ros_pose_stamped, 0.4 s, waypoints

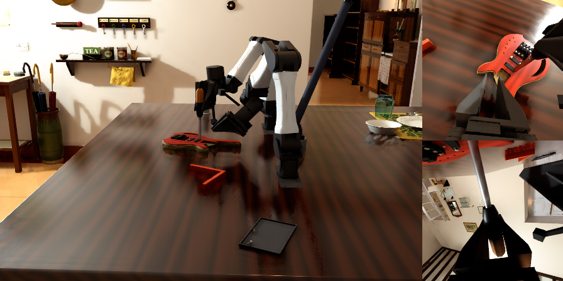R 370 -14 910, 33 94 -7, -94 33 0, 27. L 308 37 848, 71 14 -69, 15 -99 -4, 24. Camera 263 1599 1262, 4 -96 -28, -100 -4 1
right_pose: {position: {x: 0.3702, y: -0.0144, z: 0.9102}, orientation: {x: -0.424, y: 0.596, z: 0.394, w: 0.556}}
right_gripper: {position: 0.0273}
left_pose: {position: {x: 0.3080, y: 0.0374, z: 0.8482}, orientation: {x: -0.916, y: -0.062, z: -0.393, w: 0.051}}
left_gripper: {position: 0.0237}

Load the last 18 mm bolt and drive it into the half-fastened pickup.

right_pose: {position: {x: 0.3700, y: -0.0137, z: 0.9126}, orientation: {x: -0.425, y: 0.600, z: 0.390, w: 0.554}}
right_gripper: {position: 0.0169}
left_pose: {position: {x: 0.3079, y: 0.0373, z: 0.8484}, orientation: {x: -0.916, y: -0.062, z: -0.393, w: 0.050}}
